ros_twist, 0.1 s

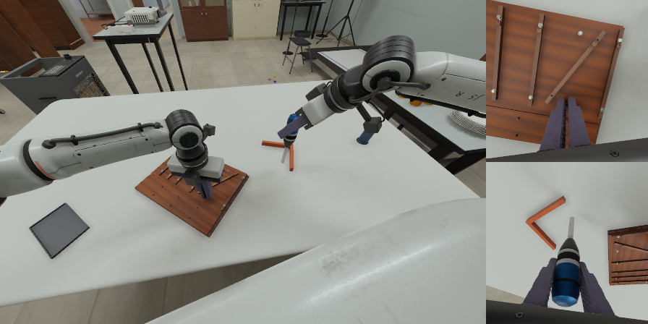R 460 -285 182, 51 18 -84, -33 95 0, 37. L 418 -5 36, 0 0 -100, -51 -86 0, 6. Base. Head -20 50. Camera 143 -26 497, 60 -22 -77, -34 -94 0

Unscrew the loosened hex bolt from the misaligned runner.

right_twist: {linear: {x: 0.000, y: 0.000, z: 0.000}, angular: {x: 0.00, y: 0.00, z: 0.00}}
right_gripper: {position: 0.027}
left_twist: {linear: {x: 0.000, y: 0.000, z: 0.000}, angular: {x: 0.00, y: 0.01, z: 2.03}}
left_gripper: {position: 0.000}
cmd_vel: {linear: {x: 0.000, y: 0.000}, angular: {z: 0.00}}
head: {pan: 0.00, tilt: 0.00}
